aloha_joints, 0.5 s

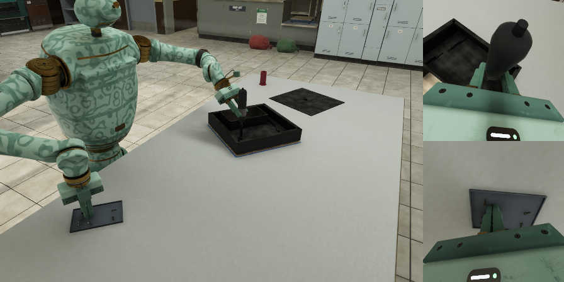R joints 77 79 -82 110 105 -90 85, 434 -417 775, 0 0 -100, 43 90 0, 2. L joints 82 52 -73 110 61 -73 73, 646 221 904, 74 -13 -66, -19 -98 -2, 35. Torso joints 220. Base. Camera 1088 -805 1407, -43 75 -50, 87 50 0
[1.438, 0.906, -1.279, 1.920, 1.059, -1.273, 1.276, 0.32, 1.342, 1.379, -1.424, 1.928, 1.838, -1.565, 1.476, 0.01, 0.220, 0.000, 0.000, 0.000]

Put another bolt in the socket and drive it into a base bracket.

[1.436, 0.906, -1.276, 1.921, 1.058, -1.273, 1.276, 0.23, 1.339, 1.378, -1.426, 1.926, 1.834, -1.560, 1.474, 0.00, 0.220, 0.000, 0.000, 0.000]
